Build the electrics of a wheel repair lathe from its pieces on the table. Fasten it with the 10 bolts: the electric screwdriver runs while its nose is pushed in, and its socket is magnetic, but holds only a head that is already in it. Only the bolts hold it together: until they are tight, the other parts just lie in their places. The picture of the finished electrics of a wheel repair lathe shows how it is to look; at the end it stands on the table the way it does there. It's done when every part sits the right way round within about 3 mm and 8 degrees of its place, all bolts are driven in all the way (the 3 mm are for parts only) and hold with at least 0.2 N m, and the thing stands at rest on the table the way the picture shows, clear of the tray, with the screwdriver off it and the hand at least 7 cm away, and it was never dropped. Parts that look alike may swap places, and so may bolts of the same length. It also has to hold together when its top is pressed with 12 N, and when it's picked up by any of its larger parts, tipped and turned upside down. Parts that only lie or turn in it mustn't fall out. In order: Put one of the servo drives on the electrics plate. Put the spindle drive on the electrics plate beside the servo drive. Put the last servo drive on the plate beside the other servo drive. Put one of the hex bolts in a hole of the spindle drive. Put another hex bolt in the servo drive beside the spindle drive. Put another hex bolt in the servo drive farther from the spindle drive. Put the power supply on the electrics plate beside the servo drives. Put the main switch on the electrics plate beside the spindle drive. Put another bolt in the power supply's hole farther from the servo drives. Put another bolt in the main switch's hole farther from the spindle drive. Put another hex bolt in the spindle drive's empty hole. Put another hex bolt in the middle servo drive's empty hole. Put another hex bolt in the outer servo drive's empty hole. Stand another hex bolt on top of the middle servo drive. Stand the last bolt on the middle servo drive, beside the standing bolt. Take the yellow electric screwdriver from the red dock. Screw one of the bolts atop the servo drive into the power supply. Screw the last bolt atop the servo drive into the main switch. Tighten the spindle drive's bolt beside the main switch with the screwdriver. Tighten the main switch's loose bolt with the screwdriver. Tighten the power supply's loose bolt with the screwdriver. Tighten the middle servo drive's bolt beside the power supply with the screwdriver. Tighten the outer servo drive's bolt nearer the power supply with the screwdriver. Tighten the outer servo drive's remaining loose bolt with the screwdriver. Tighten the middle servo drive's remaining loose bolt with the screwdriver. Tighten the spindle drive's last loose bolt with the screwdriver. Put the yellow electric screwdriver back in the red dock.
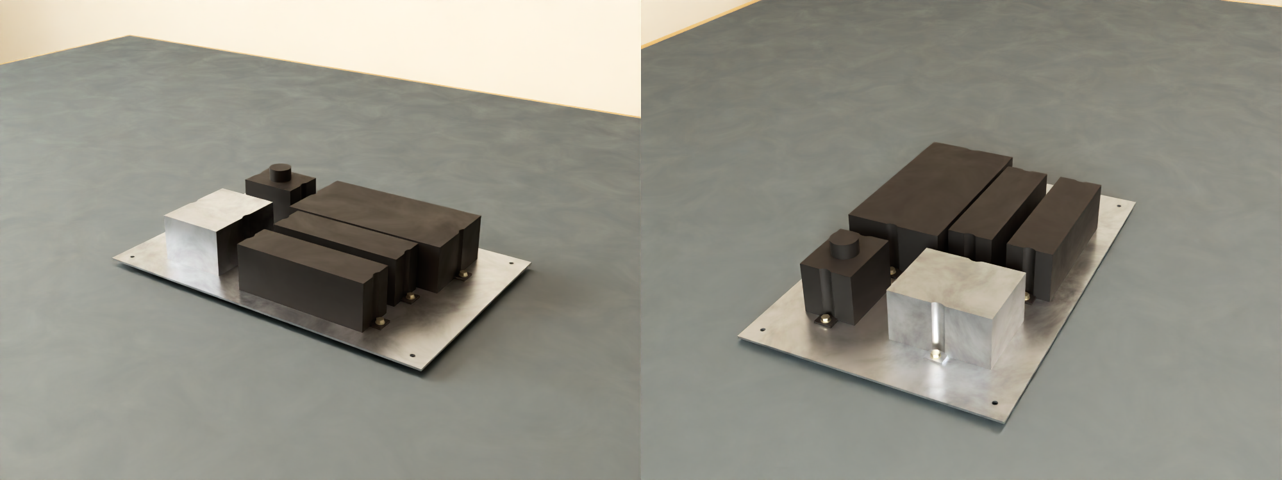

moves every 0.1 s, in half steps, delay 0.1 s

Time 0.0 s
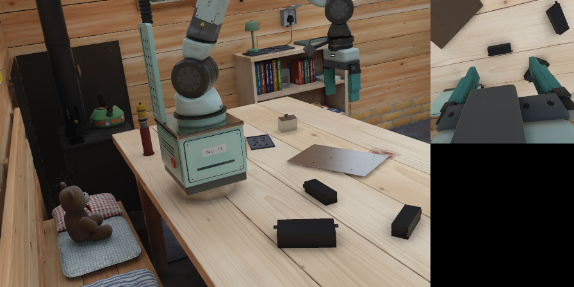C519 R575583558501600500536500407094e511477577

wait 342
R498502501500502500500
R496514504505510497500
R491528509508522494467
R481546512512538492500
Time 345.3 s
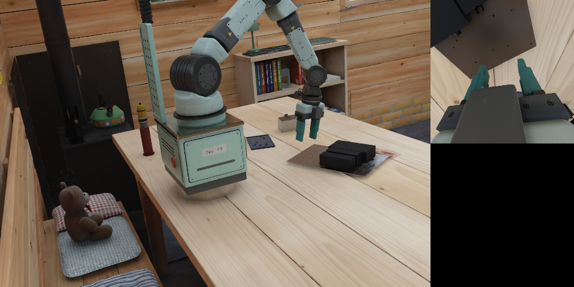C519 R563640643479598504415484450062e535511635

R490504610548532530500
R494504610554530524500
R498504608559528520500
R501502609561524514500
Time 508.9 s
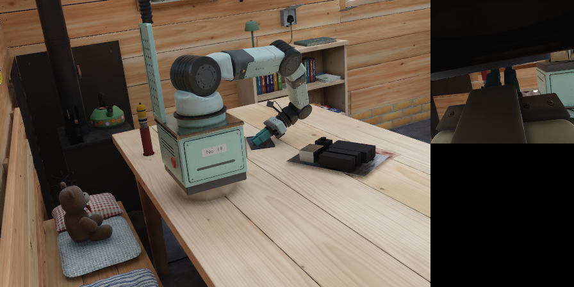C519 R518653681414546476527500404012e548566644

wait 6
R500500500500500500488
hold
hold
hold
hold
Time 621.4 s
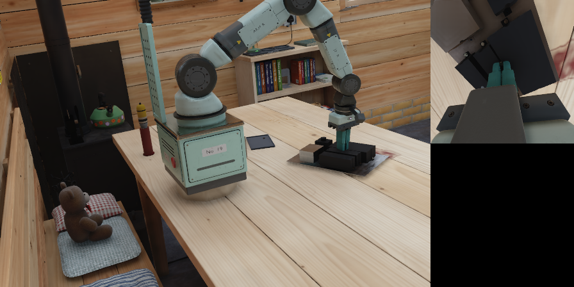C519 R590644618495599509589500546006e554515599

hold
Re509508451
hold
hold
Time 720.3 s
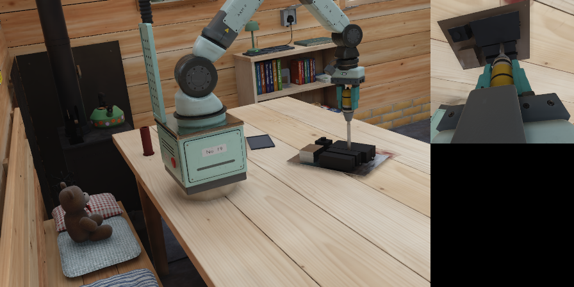C519 R595608615500600500574500433036e537494600

R499508498
R499510498
hold
hold
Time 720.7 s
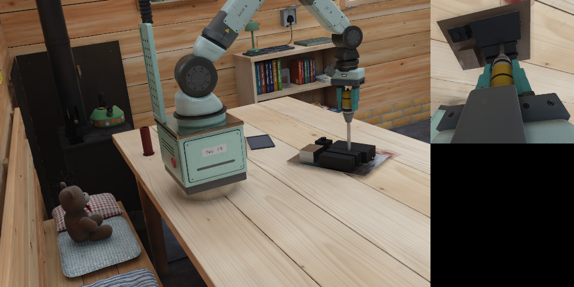C519 R595609615500600500574500433036e537495599

R497506499
hold
hold
hold
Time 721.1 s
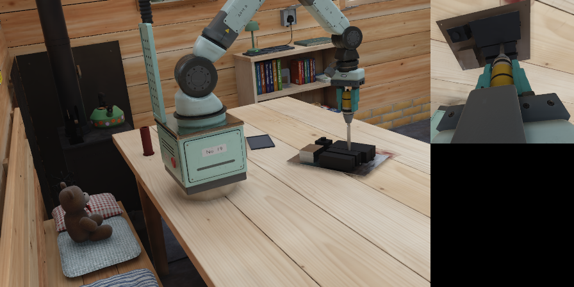C519 R594610615500600500574500433036e537495600

hold
hold
hold
hold
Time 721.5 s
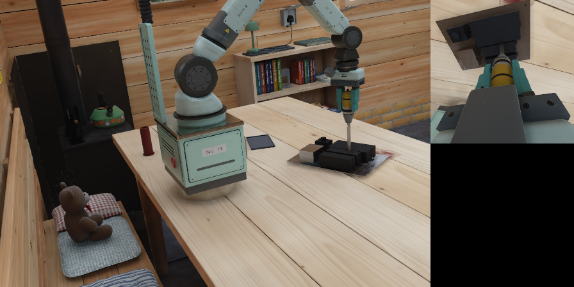C519 R594610615500600500574500433036e537495600

hold
hold
hold
hold
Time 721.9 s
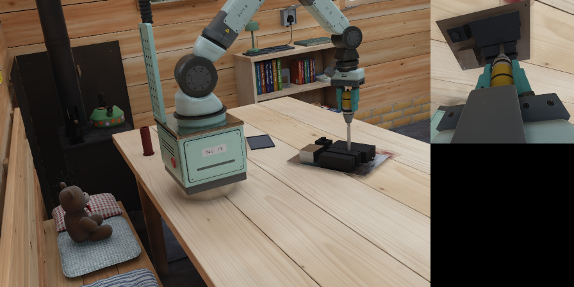C519 R594609615500600500574500433036e537495600

hold
hold
hold
R500500500
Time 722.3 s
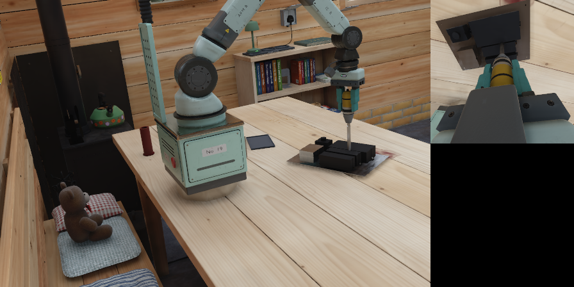C519 R594609615500600500574500433036e537495600

R498494501
R498492501
R498490501
R500484500
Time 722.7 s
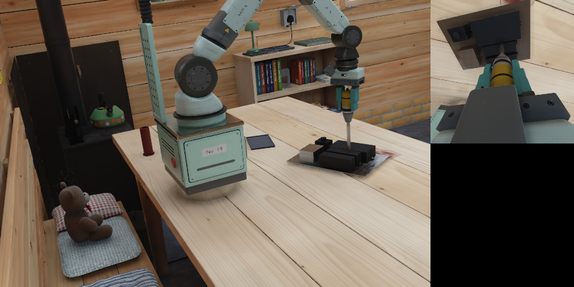C519 R594609615500600500574500433036e537494600

R500478500
R496478511
R494482528501500502500
R486486549502500504500
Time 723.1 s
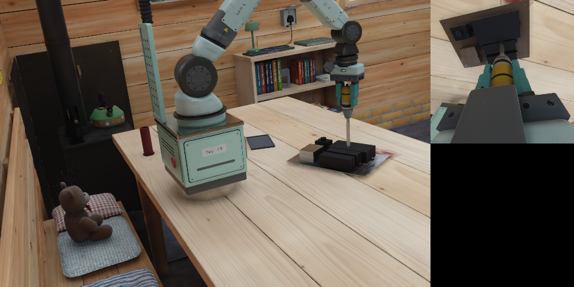C519 R594605616500600500574500433036e535493600

R482490567504500504500
R480494577505500506500
R482498572505500506500
R487502555
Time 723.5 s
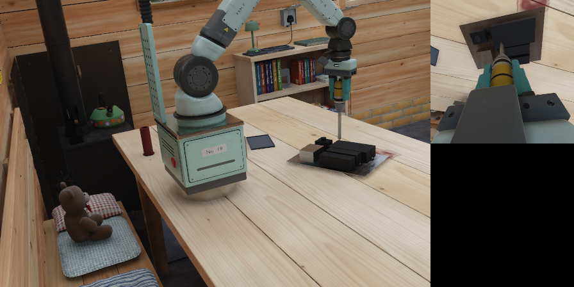C519 R590603629496600502574504433036e534493604

R491508536501500502500
R496508520501500502500
hold
hold
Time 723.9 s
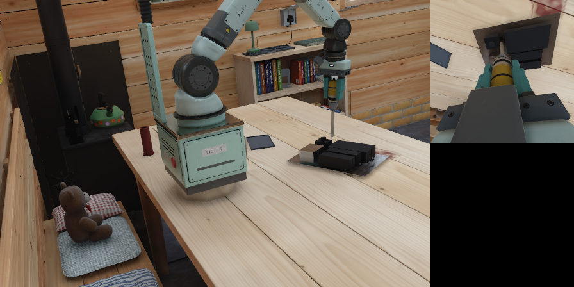C519 R588605638494600504574507433036e535495608

R500498500
hold
hold
hold
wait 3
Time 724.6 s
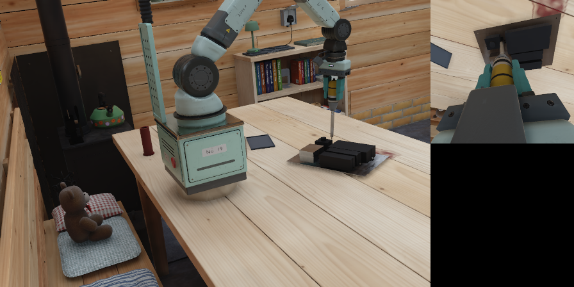C519 R588605638494600504574507433036e535495608

hold
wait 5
R499502498
R497506499
R496516500
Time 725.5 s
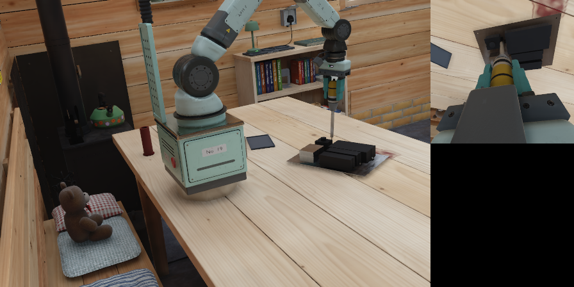C519 R588605638494600504574507433036e535495608

R496526500
R497534499
R497536499
R498528501
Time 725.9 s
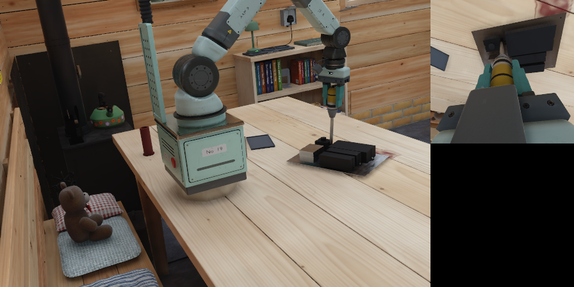C519 R587612638494600504574507433036e537497609

R500518500
R502506499
R502500499
hold
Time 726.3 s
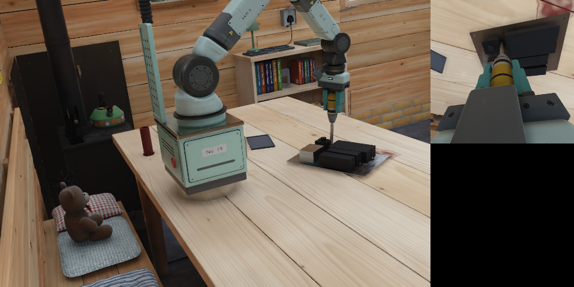C519 R587615638494600504574507433036e539499610

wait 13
R501498502
hold
hold
R500500500
R500502500
R500504500
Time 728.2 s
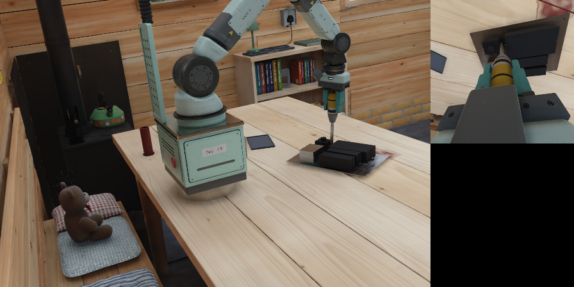C519 R588615638494600504574507433036e539499610

R501504502
R501504502
R500504500
R500506500
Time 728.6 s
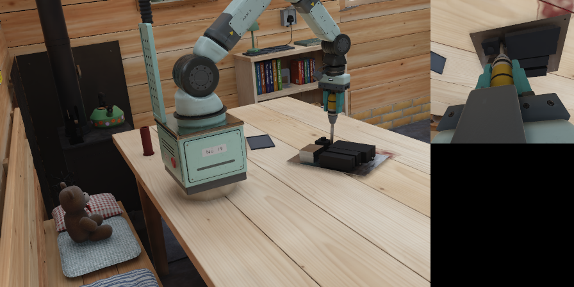C519 R588617638494600504574507433036e540500610

R500506500
R500498500
hold
hold
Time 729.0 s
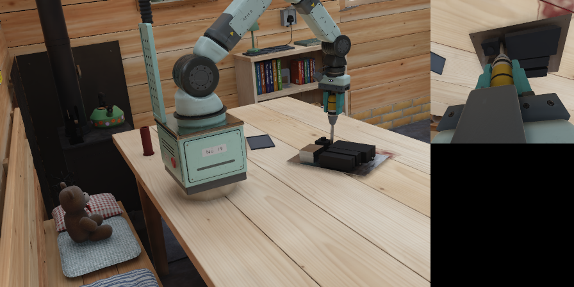C519 R588617638494600504574507433036e540501610

hold
hold
hold
hold
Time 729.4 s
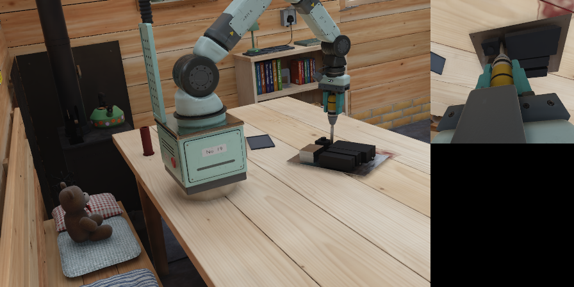C519 R588617638494600504574507433036e540500610

hold
hold
hold
hold
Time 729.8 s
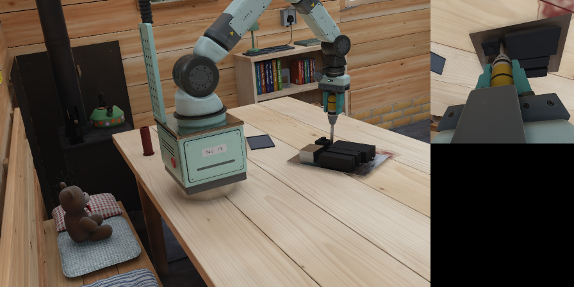C519 R588617638494600504574507433036e540501610

hold
hold
hold
hold
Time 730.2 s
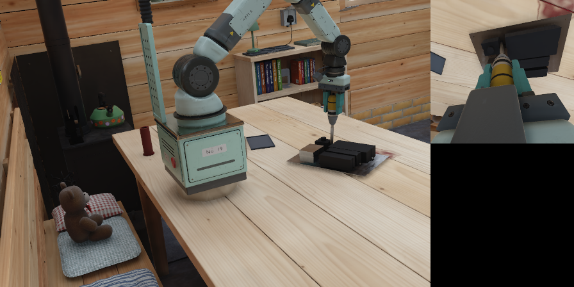C519 R588617638494600504574507433036e540501610

hold
hold
R500500500
R500504500
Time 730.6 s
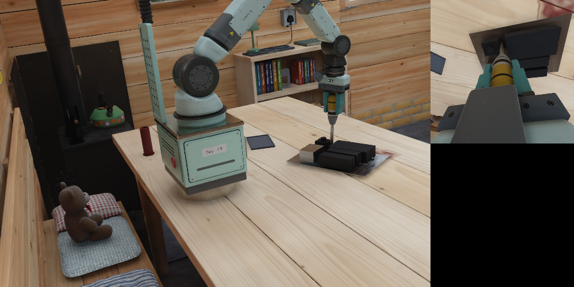C519 R588617638494600504574507433036e540501610

R498508501
R498510501
R499510503
hold
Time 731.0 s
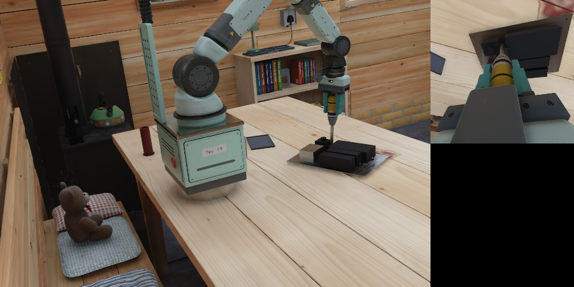C519 R587618638494600504574507433036e541501610

R500506500
hold
hold
hold
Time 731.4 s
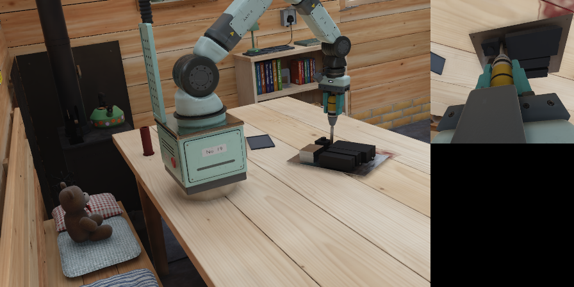C519 R588618638494600504574507433036e541501610

hold
hold
hold
hold
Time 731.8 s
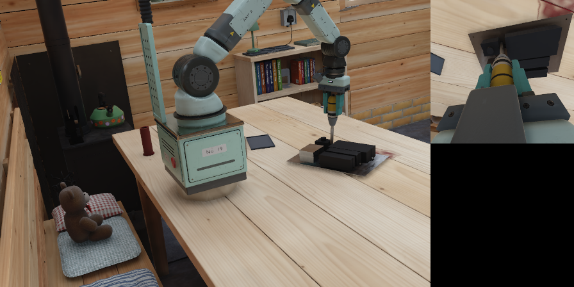C519 R587618638494600503574507433036e541501611

hold
hold
hold
hold
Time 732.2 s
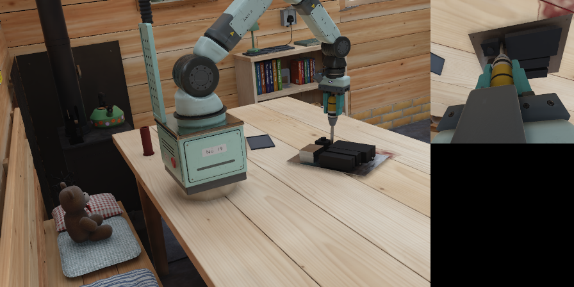C519 R587618638494600503574506433036e541501611

hold
R500506500
hold
hold
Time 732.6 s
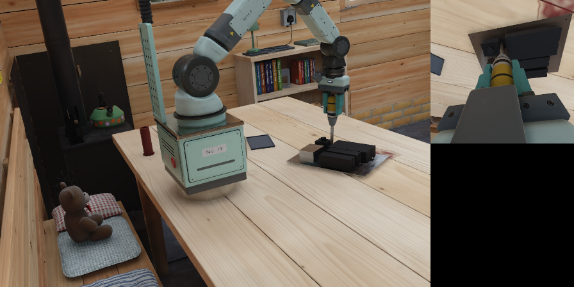C519 R587618638495600503574506433036e540501611

R500506500
hold
hold
R500506500
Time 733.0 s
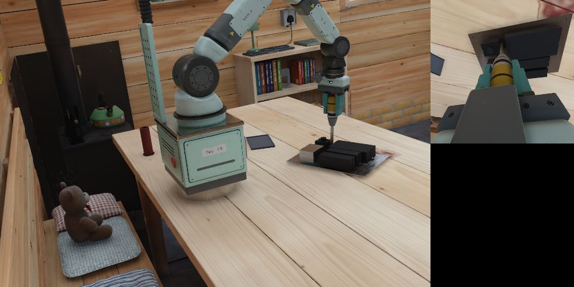C519 R587619638495600503574506433036e540501611

hold
hold
R498506501
hold
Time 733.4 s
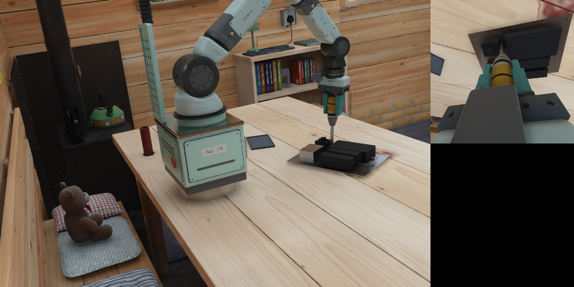C519 R587619638494600503574506433036e541501611

hold
R500508500
hold
R498506501
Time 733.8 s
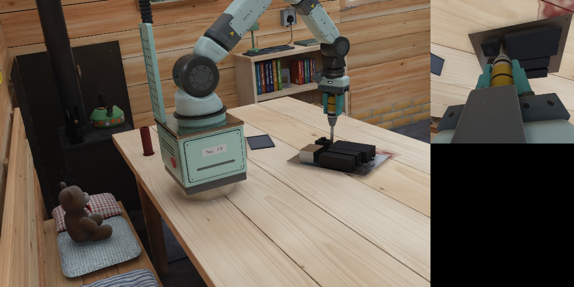C519 R587619638495600503574506433036e541501611

hold
hold
hold
hold
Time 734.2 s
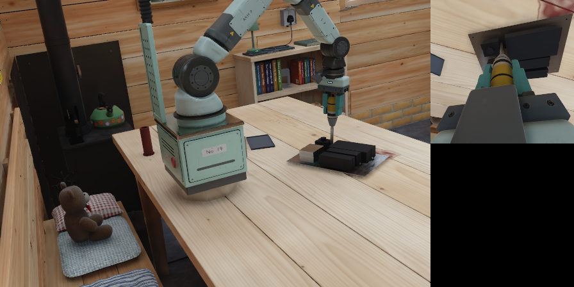C519 R587619638495600503574506433036e540501611

hold
hold
R500508500
hold
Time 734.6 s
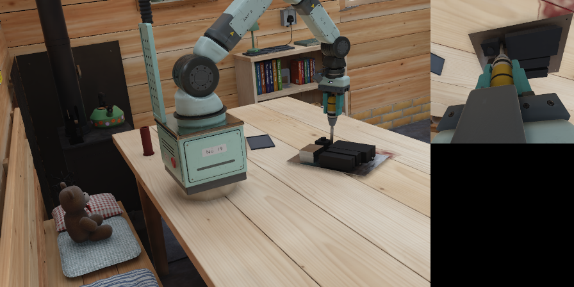C519 R587618638494600503574507433036e541501611

hold
hold
R498506501
hold
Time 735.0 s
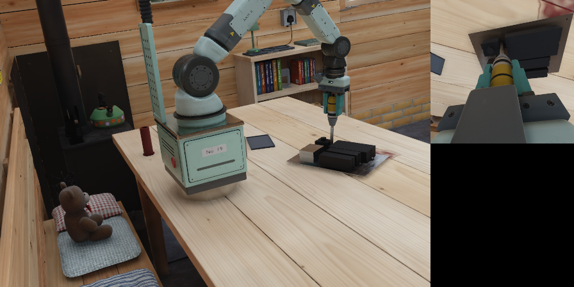C519 R587619638494600503574507433036e541501611

hold
hold
hold
hold
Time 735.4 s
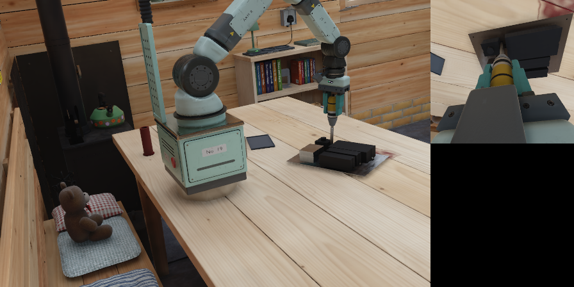C519 R587618638494600503574507433036e541501611

hold
hold
Re506504495
hold
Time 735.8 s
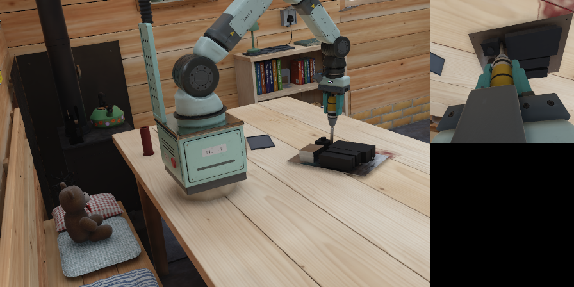C519 R587618638494600503574507433036e541501611

hold
hold
hold
hold
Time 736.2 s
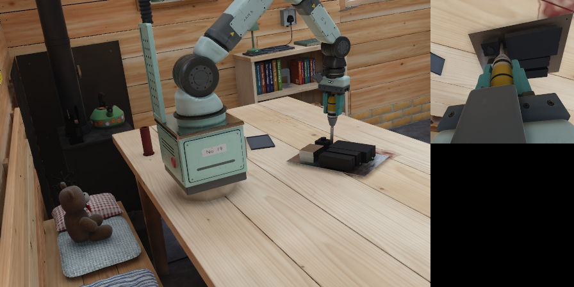C519 R587618638494600503574507433036e541501610

hold
hold
hold
hold
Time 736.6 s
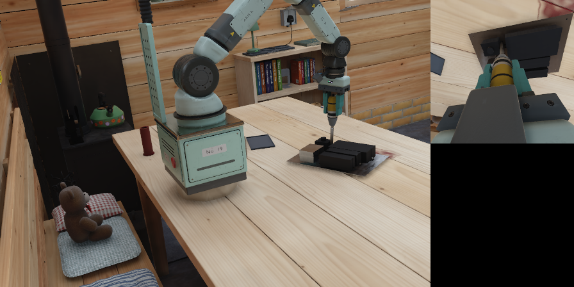C519 R587618638494600503574507433036e541501610

hold
hold
hold
hold
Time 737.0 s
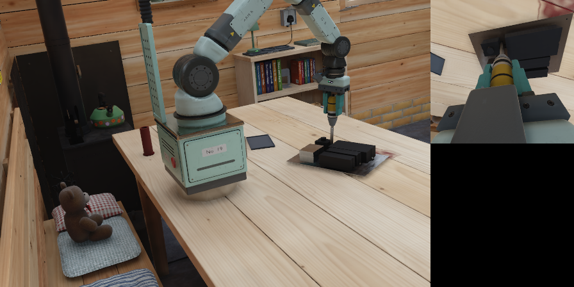C519 R587618638494600503574507433036e541501610

hold
hold
hold
R498506501
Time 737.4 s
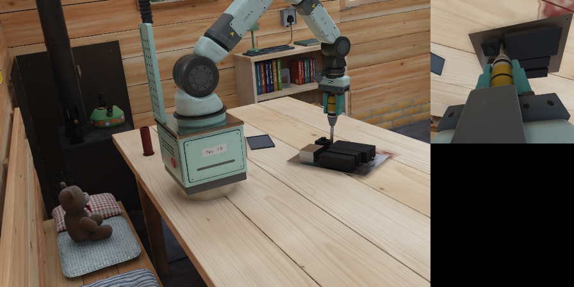C519 R587618638494600503574507433036e541501610

hold
hold
hold
hold
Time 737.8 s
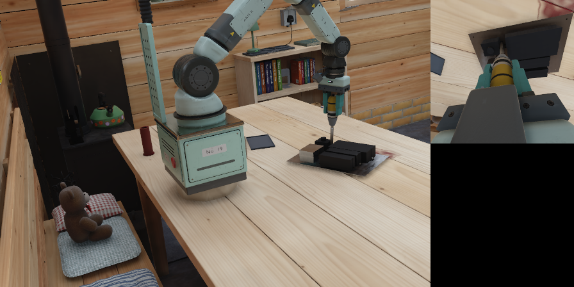C519 R587618638494600503574507433036e541501610

hold
hold
hold
hold
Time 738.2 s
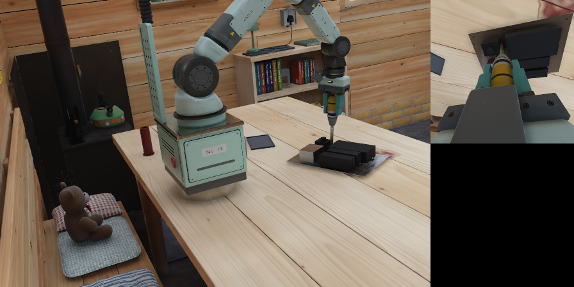C519 R587618638494600503574507433036e541501610

hold
hold
hold
hold
